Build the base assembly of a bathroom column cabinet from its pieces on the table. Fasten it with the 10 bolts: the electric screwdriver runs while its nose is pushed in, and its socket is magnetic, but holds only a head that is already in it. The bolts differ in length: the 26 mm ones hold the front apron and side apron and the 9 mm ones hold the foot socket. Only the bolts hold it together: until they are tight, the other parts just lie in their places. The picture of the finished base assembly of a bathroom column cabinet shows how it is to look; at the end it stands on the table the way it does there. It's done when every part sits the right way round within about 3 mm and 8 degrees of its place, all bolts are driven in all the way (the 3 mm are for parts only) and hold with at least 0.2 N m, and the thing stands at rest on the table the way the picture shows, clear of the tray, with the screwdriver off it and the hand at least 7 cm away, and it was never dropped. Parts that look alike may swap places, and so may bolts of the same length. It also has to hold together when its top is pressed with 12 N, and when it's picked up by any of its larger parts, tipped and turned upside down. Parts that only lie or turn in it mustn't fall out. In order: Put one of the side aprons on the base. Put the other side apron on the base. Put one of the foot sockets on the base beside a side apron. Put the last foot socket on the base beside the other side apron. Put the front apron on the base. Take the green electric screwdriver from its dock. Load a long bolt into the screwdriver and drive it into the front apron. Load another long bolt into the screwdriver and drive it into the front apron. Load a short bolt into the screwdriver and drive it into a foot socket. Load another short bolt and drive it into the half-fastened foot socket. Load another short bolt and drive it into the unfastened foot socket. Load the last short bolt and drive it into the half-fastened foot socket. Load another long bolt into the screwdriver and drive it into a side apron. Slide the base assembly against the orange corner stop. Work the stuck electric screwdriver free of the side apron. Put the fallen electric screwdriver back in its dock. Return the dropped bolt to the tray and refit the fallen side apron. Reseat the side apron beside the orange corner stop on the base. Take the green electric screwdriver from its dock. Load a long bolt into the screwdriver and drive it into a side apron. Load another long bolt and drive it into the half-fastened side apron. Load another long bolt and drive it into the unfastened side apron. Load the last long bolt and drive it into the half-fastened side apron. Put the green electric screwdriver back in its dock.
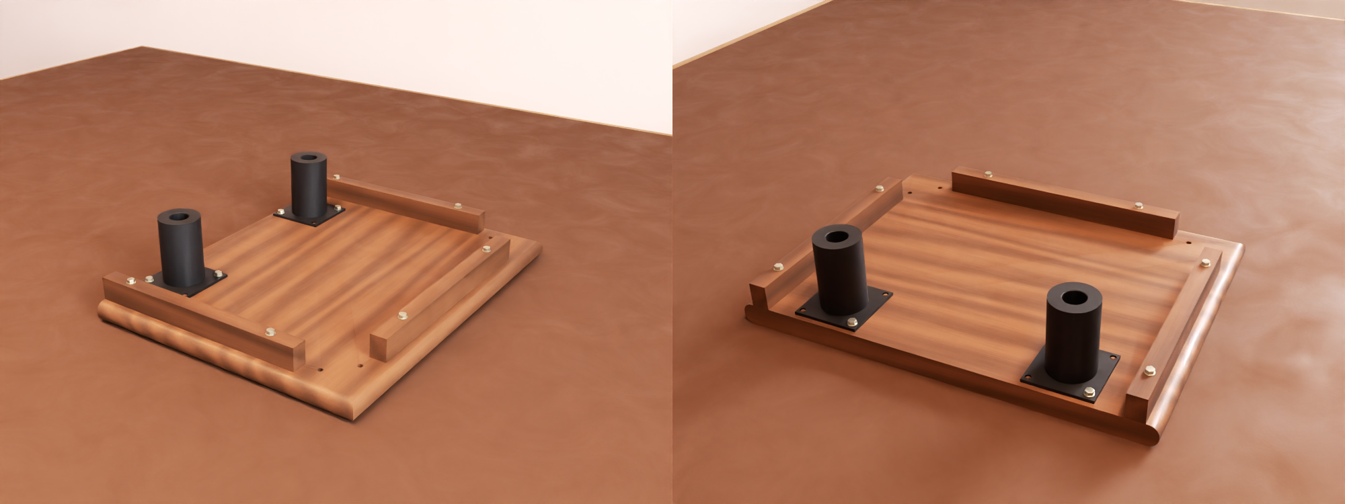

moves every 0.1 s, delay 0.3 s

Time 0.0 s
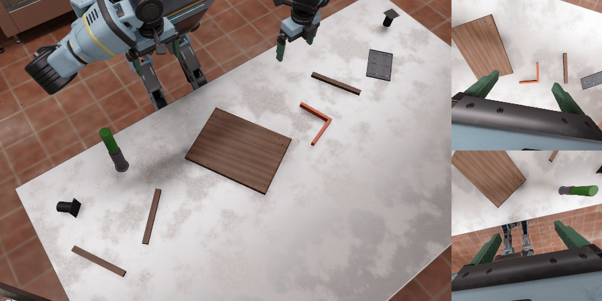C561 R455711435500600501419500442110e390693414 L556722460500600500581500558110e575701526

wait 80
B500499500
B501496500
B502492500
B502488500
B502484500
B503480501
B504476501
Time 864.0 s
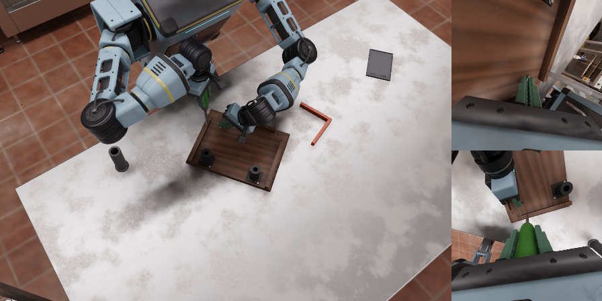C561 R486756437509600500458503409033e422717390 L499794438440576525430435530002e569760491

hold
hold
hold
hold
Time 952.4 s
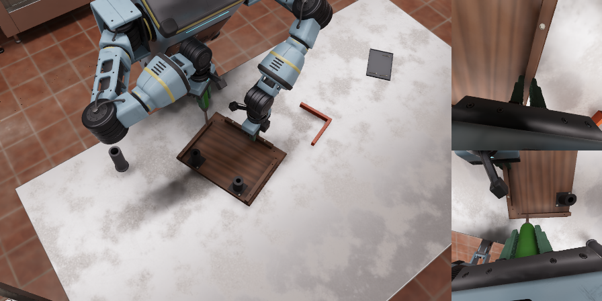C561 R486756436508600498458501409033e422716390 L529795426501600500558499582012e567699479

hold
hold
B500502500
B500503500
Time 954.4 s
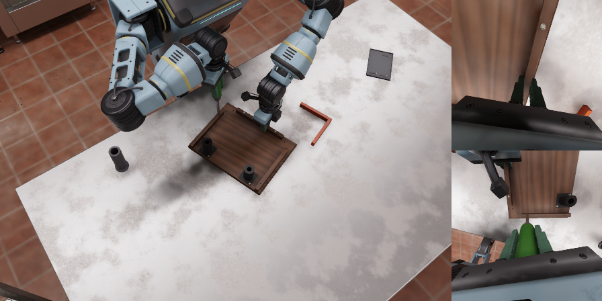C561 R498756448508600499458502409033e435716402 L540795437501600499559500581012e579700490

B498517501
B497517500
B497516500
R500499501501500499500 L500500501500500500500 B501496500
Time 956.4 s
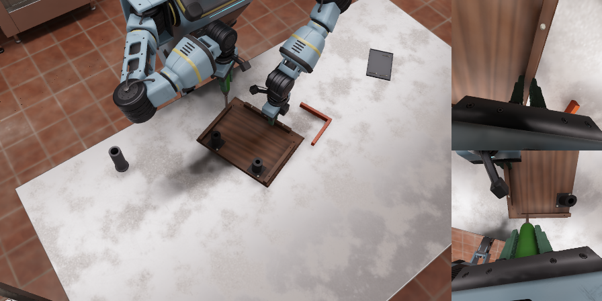C561 R504756453508600498458502409033e440717407 L546795443501600499559500581012e585700496

hold
hold
hold
hold
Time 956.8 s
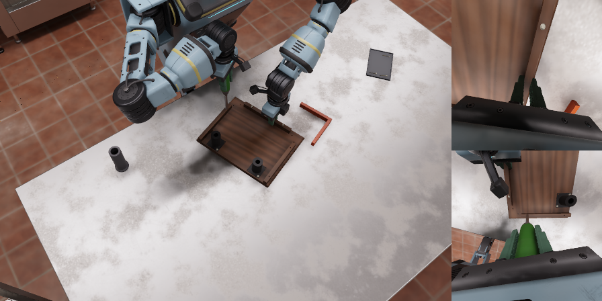C561 R504756453508600498458502409033e440717407 L546795443501600499559500581012e585700496

hold
hold
hold
hold
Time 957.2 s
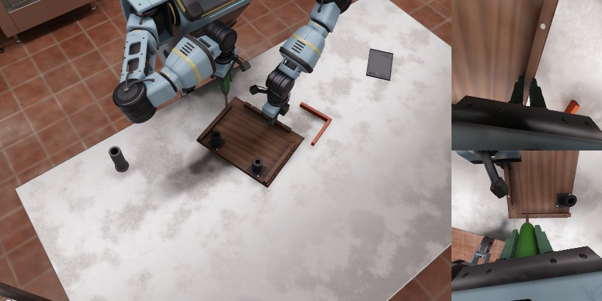C561 R504756453508600498458502409033e440717407 L546795443501600499559500581012e585700496

hold
hold
hold
hold
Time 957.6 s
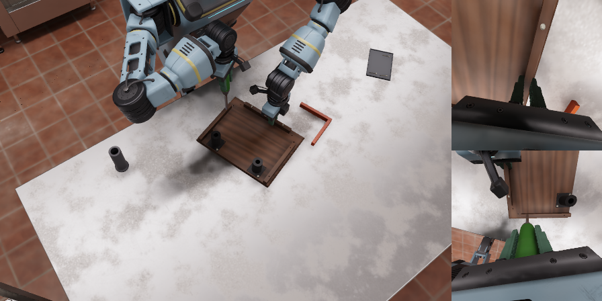C561 R504756453508600498458502409033e440717407 L546795443501600499559500581012e585700496

hold
hold
hold
hold
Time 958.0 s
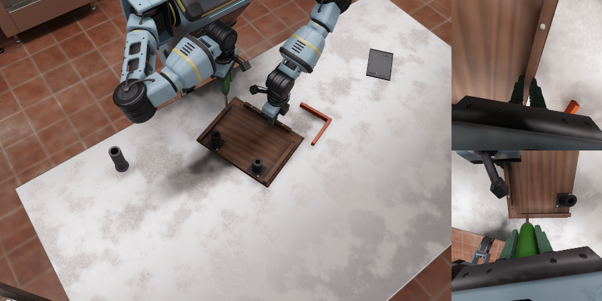C561 R504756453508600498458502409033e440717407 L546795443501600499559500581012e585700496

hold
hold
hold
hold
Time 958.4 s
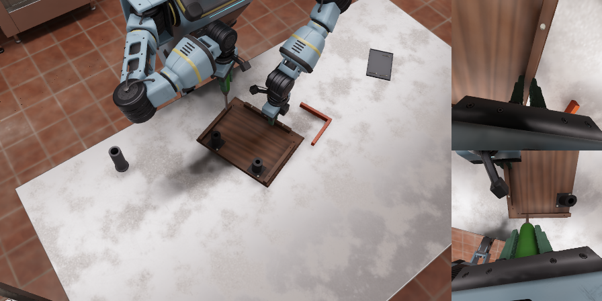C561 R504756453508600498458502409033e440717407 L546795443501600499559500581012e585700496

hold
hold
hold
hold
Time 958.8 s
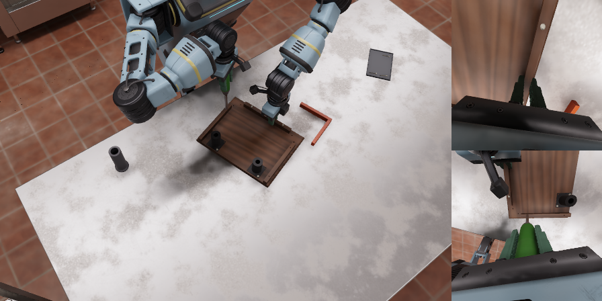C561 R504756453508600498458502409033e440717407 L546795443501600499559500581012e585700496

hold
hold
hold
hold
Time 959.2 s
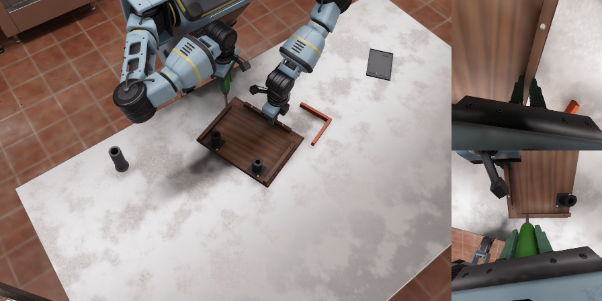C561 R504756453508600498458502409033e440717407 L546795443501600499559500581012e585700496

hold
hold
hold
hold
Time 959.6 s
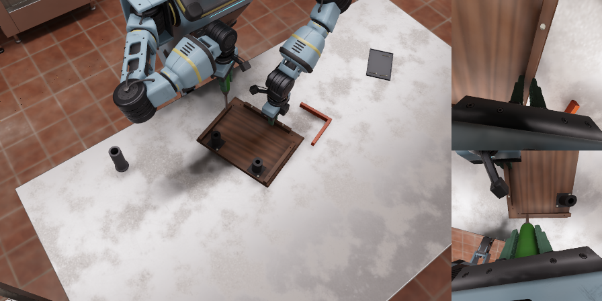C561 R504756453508600498458502409033e440717407 L546795443501600499559500581012e585700496

hold
hold
hold
hold
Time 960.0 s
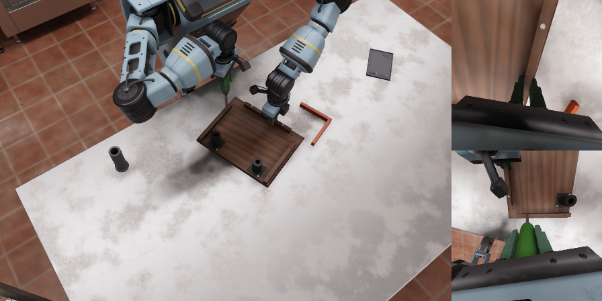C561 R504756453508600498458502409033e440717407 L546795443501600499559500581012e585700496

hold
hold
hold
hold
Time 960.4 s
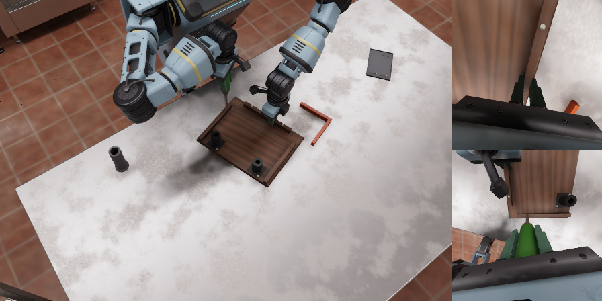C561 R504756453508600498458502409033e440717407 L546795443501600499559500581012e585700496

hold
hold
hold
hold
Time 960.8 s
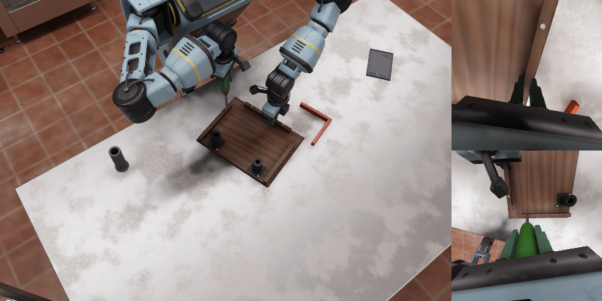C561 R504756453508600498458502409033e440717407 L546795443501600499559500581012e585700496

hold
hold
hold
hold
